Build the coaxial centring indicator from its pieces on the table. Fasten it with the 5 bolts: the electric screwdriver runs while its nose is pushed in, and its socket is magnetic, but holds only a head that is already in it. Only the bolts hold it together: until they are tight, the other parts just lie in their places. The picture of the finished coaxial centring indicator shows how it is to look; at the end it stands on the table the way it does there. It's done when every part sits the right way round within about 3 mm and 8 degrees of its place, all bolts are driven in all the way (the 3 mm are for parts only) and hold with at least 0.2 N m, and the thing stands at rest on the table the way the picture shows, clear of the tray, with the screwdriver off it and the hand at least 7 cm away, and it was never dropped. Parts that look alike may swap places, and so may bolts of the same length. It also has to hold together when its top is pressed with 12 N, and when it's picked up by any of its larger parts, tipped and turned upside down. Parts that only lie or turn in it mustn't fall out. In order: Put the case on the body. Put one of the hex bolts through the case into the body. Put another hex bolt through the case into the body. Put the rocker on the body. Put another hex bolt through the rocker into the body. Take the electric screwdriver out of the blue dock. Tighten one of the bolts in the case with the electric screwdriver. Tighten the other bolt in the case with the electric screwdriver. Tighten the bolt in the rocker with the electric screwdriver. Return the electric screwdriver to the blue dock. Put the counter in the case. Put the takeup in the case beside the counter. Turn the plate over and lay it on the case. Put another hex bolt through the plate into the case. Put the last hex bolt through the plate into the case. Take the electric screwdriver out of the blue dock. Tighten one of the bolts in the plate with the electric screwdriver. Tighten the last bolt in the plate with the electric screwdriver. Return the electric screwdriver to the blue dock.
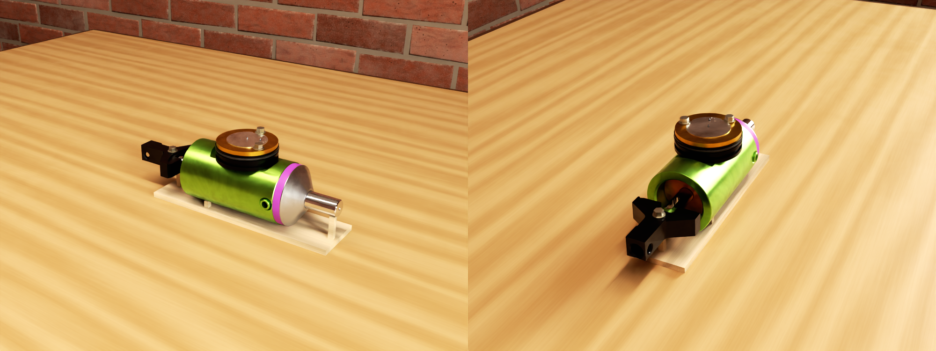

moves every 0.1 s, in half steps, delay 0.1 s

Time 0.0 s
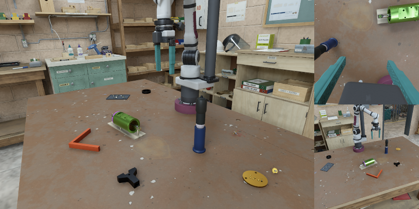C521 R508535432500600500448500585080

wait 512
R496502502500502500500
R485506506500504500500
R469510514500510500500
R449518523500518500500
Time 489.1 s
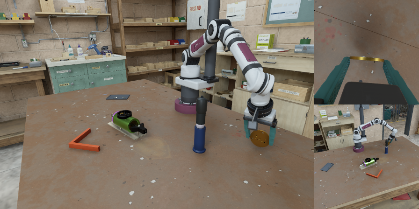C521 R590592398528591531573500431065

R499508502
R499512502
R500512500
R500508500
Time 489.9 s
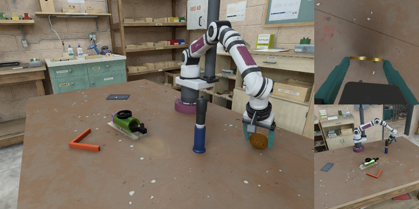C521 R590595398529591531573500431065

R500500500500500500500
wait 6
R500502500500500500515
hold
hold
hold
hold
hold
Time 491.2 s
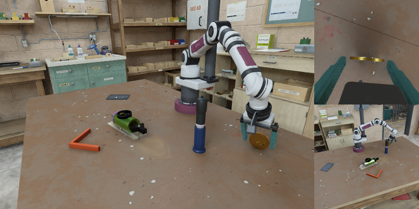C521 R590596398529591531573500431080

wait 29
R500500500498500503500
R500502500493500509500
R499506502484500518500
R499508502477500526500
R499508502473500532500
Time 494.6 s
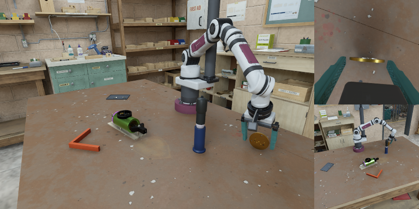C521 R590596398522594525573501431080

R497506500467500535500
R499502502464500536500
R502500501466500534500
R503500502468500531500
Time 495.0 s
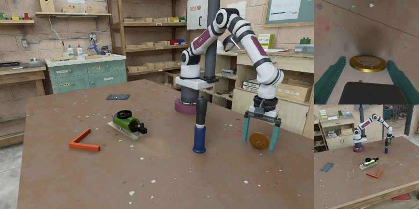C521 R589598399499600501572502431080

R503500502471498528500
R503500502472498526500
R502500501475500526500
R502500501473502527500
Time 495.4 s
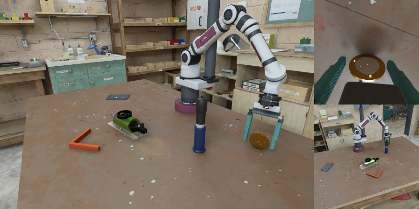C521 R590598399478595478573501432080

R500500503471502531500
R500498503469500534500
R502496501466498534500
R503496500462498536500
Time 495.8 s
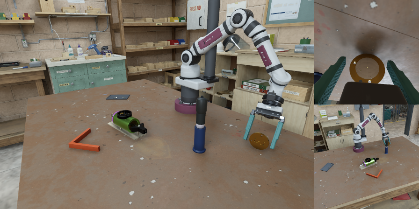C521 R590598400459581459572502431080

R504494501462500536500
R506492502464500533500
R508492503471498528500
R503496502480498520500
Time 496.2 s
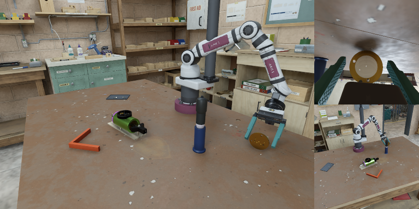C521 R591596400442554440572501431080

R500500500487500510500
hold
R498502499499500502500
hold
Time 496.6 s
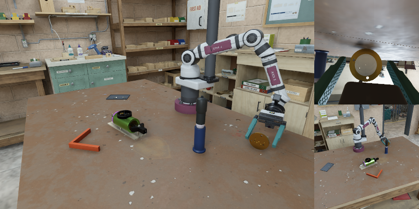C521 R592596400438542434573500431080

R498500499
hold
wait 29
R498502499
hold
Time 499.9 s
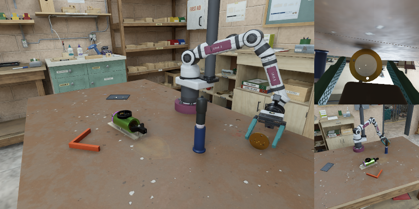C521 R591596400438542434573500431080

R498500499
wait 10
R500500500500500500460
R500500500500500500460
R500500500500500500460
